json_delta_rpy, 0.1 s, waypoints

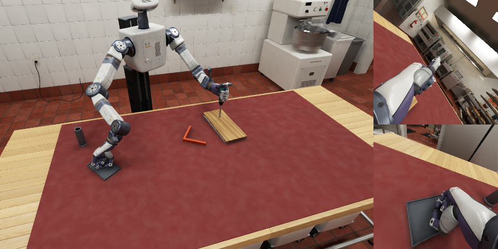R 545 -678 -1, 28 -20 -94, -57 -82 1, 2, tips 17 35 106, 18 60 108, 6 43 74, -10 40 66, -21 39 59. L 742 -24 224, 53 -85 3, -84 -53 -5, 0, tips 66 -95 79, 22 -45 77, 5 -42 76, -11 -40 75, -29 -46 77. Base. Camera 1376 -936 833, -57 57 -59, 71 70 0

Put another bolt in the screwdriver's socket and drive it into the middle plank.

{"right": {"position": {"x": -0.5, "y": 0.3, "z": -2.7}, "rotation": {"roll": 0.4, "pitch": -0.1, "yaw": 0.5}, "thumb": {"thumb_x": -0.1, "thumb_y": -0.1, "thumb_z": 0.2}, "index": {"index_x": -0.2, "index_y": 0.3, "index_z": 0.1}, "middle": {"middle_x": 0.4, "middle_y": -0.6, "middle_z": -0.1}, "ring": {"ring_x": 0.8, "ring_y": 0.2, "ring_z": -0.8}, "little": {"little_x": 0.5, "little_y": 0.0, "little_z": -0.4}}, "left": {"position": {"x": -0.4, "y": 0.2, "z": 1.2}, "rotation": {"roll": 0.1, "pitch": -0.1, "yaw": 0.7}, "thumb": {"thumb_x": -1.8, "thumb_y": -0.9, "thumb_z": 0.4}, "index": {"index_x": 0.2, "index_y": -0.5, "index_z": -3.7}, "middle": {"middle_x": 0.1, "middle_y": -1.2, "middle_z": -3.4}, "ring": {"ring_x": -0.1, "ring_y": -0.7, "ring_z": -3.2}, "little": {"little_x": 0.0, "little_y": 0.5, "little_z": -0.9}}, "base": {"forward": -0.3, "left": -0.6, "turn_left": 0.0}}
